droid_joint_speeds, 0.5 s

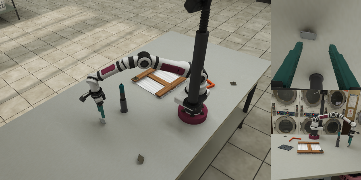R joints -46 63 53 -23 79 135, 376 384 64, -2 -4 -100, 94 -35 0, 52. Camera -442 906 975, 55 -55 -62, -73 -68 -5

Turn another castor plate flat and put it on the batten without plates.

[-0.05, 0.06, -0.11, -0.02, 0.06, 0.14, 0.35]
